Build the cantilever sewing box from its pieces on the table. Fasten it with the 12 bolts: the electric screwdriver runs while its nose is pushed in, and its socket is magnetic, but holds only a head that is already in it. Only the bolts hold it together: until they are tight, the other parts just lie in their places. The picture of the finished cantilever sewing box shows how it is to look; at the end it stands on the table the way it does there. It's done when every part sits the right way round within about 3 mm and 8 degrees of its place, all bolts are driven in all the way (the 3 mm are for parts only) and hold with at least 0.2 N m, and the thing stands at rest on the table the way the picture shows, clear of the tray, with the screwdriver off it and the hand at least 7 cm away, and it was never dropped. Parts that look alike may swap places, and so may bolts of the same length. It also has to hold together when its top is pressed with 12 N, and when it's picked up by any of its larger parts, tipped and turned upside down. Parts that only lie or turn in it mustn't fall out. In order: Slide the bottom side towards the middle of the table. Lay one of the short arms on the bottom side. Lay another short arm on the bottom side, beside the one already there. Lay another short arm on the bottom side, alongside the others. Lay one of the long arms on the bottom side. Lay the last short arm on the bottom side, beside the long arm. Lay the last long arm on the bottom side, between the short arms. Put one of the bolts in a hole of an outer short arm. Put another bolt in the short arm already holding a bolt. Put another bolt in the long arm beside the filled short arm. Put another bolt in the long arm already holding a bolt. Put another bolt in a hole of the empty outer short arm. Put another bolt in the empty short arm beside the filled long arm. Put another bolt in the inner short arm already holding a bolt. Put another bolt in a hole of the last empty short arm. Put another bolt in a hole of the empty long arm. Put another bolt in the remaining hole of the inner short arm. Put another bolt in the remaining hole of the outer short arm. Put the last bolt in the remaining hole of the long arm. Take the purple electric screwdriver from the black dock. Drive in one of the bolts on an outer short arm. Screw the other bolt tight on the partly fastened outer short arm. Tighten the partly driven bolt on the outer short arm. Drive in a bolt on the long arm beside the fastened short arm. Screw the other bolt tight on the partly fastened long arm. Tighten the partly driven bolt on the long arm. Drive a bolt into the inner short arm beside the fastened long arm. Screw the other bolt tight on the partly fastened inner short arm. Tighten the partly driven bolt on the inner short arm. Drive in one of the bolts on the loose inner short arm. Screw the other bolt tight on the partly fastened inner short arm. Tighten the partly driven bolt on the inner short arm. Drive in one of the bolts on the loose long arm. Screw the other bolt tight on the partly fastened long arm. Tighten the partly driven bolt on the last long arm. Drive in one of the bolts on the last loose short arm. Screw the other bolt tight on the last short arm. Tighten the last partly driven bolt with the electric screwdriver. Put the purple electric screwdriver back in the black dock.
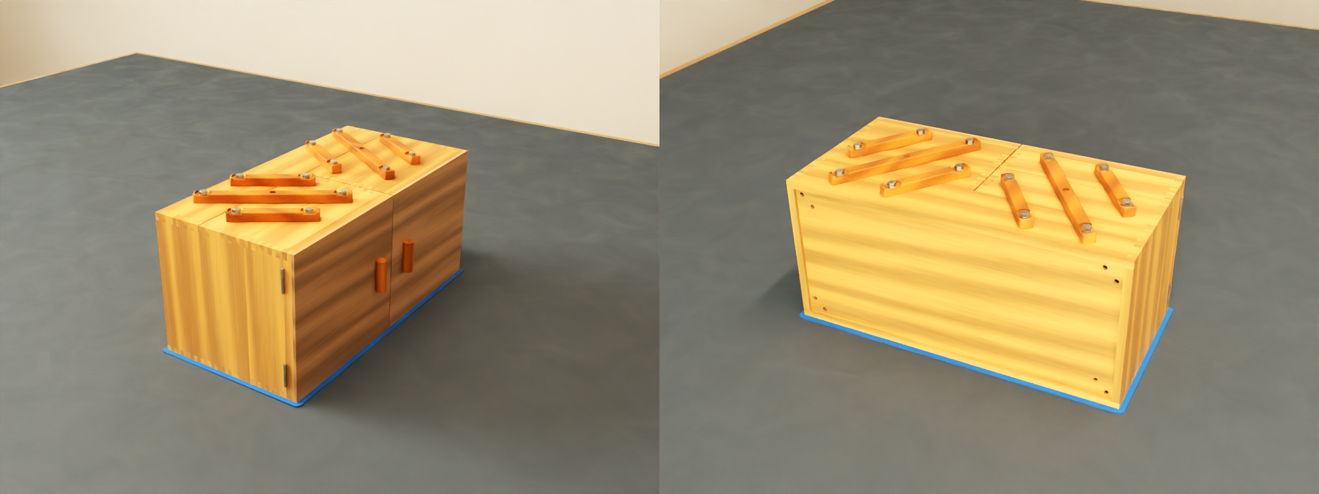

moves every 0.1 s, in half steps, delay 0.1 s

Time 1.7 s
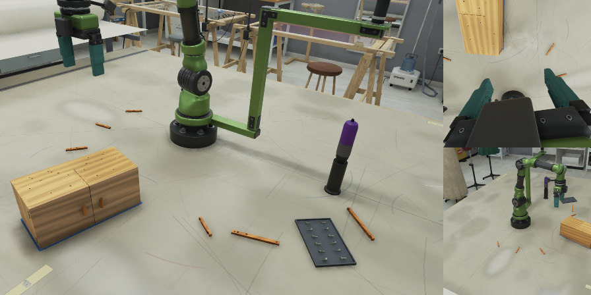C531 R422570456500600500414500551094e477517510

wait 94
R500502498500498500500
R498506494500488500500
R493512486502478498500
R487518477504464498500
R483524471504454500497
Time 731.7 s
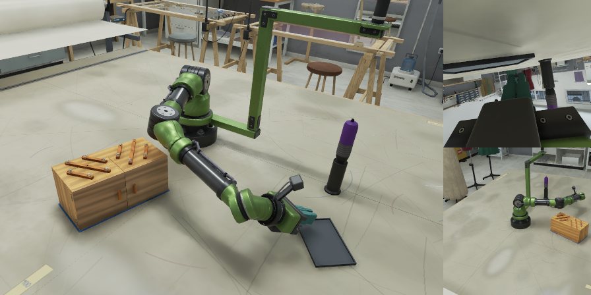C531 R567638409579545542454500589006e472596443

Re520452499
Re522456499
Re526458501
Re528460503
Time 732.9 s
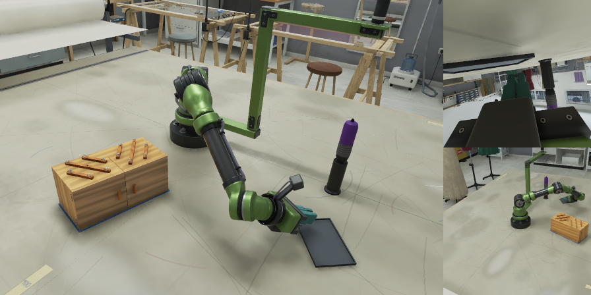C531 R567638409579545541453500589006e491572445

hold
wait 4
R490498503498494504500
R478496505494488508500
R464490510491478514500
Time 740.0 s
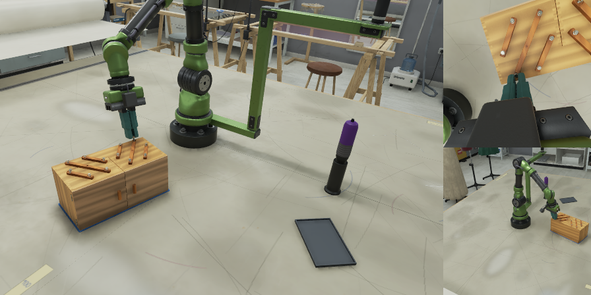C531 R448615456517596477421499438006e482516515

R502504498
hold
R500502498
R498500498
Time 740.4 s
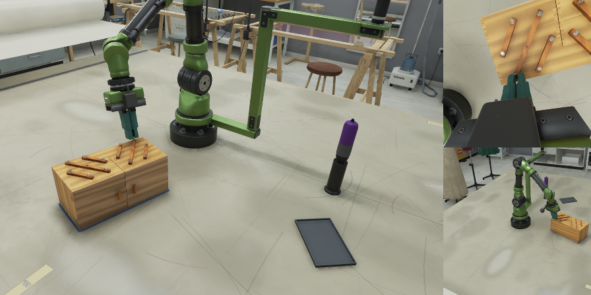C531 R449616456517596478421499438006e482516515

hold
R496498500
R496498502
R500500502
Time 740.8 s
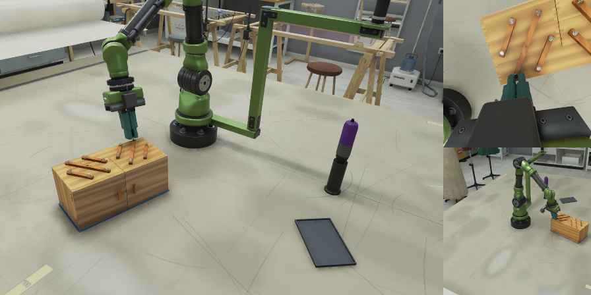C531 R448616456517596478422500438006e482516515

R502502500
R502504498
R502504498
R502504500
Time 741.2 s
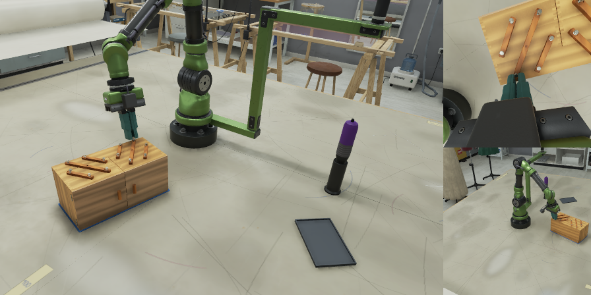C531 R448616456517596478421500438006e482516515

hold
R500502500
hold
hold
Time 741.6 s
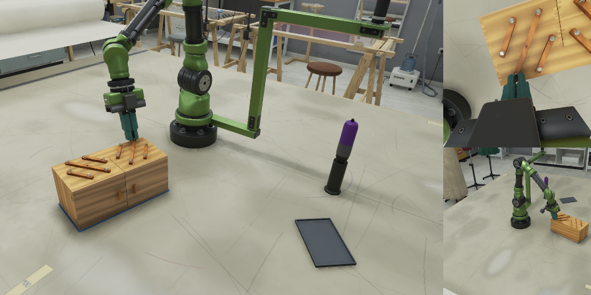C531 R448617456517596478421500438006e482516515

R498502500
hold
hold
R500500500
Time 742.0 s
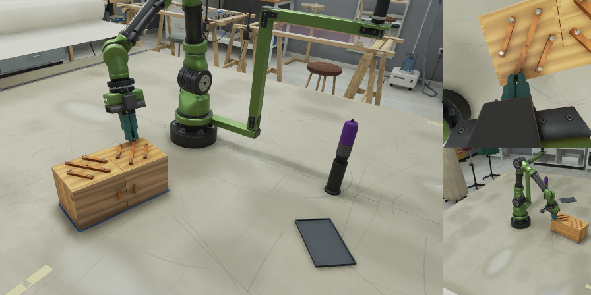C531 R448617456517596478421500438006e481516514

hold
hold
hold
R500500500500500500514
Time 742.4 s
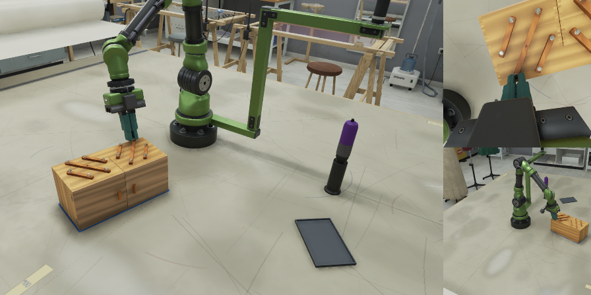C531 R448617456517596478421500438006e481516514

R500500500500500500506
hold
hold
hold
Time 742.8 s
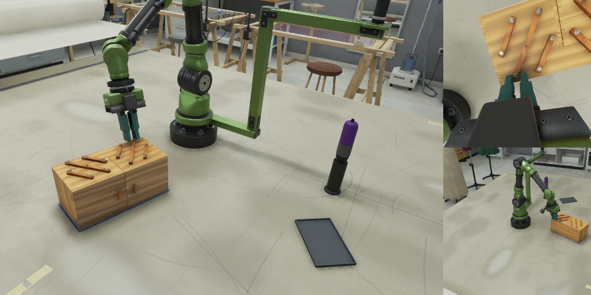C531 R448617456517596478421500438020e481516514

hold
hold
hold
hold
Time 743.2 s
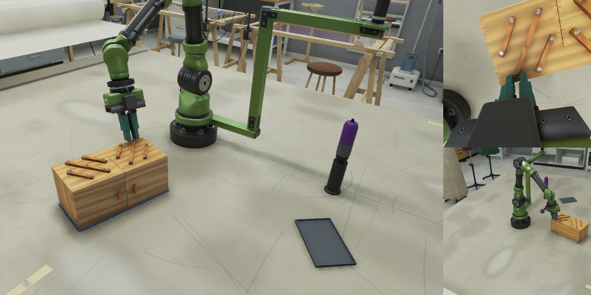C531 R448617456517596478421500438012e481516514

hold
hold
hold
hold
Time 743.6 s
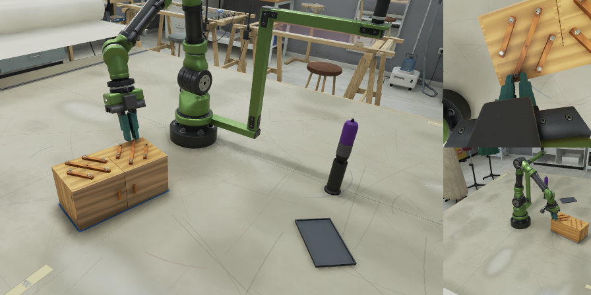C531 R448617456517596478421500438012e481516514

hold
hold
hold
hold
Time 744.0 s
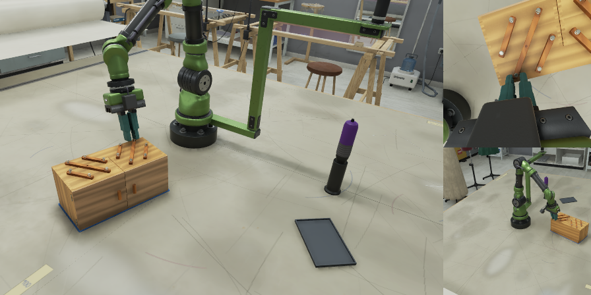C531 R448617456517596478421500438012e481516514

hold
hold
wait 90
R502494500500500500504
R508478502
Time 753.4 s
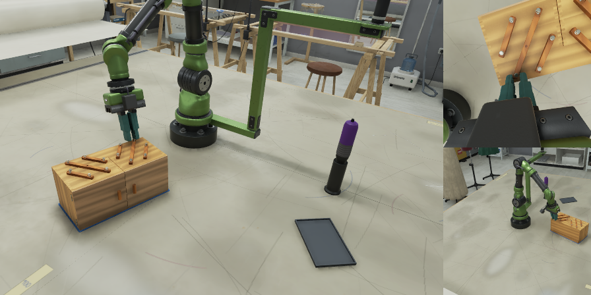C531 R448617456517596478421500438012e481516514

R522462501500502500507
R546450500
R568450499502502500515
R584460496502502502500
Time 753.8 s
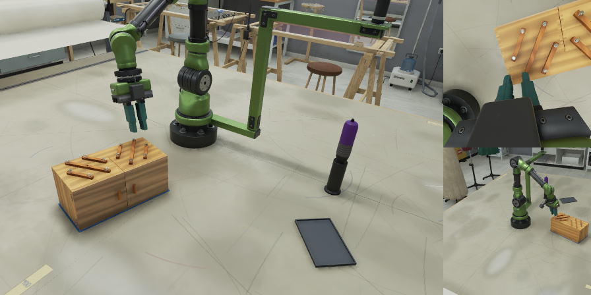C531 R455608456517596477421499439026e487516521

R590472495504506502508
R594480497506508502500
R592480499506512504507
R588480502508516506500
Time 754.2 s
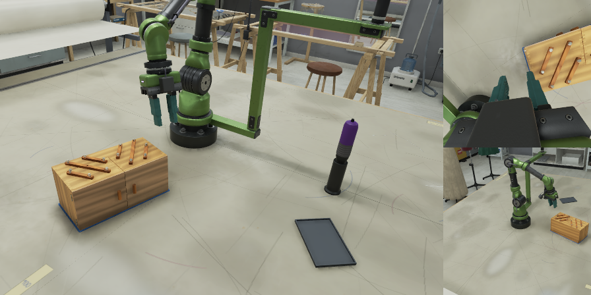C531 R475602455514597480418500443041e495517531

R586478502512518505506
R586476498514522505500
R584476496514524507507
R578476498516526507500
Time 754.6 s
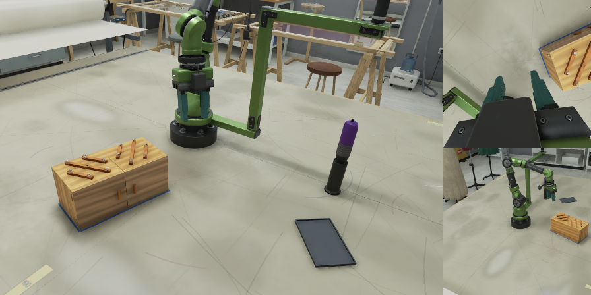C531 R493597455506599487410500455054e499518536

R576478500518528505504
R578482500520530505500
R580484498520528505503
R580484498520528503500
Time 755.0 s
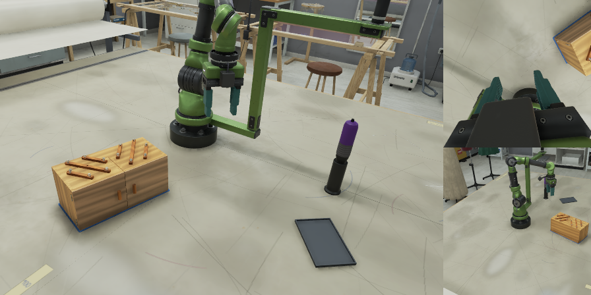C531 R510593455499600501403500475062e497517530

R582484500520530501503
R582484502520530501500
R580486502520528501500
R582486502520528499500
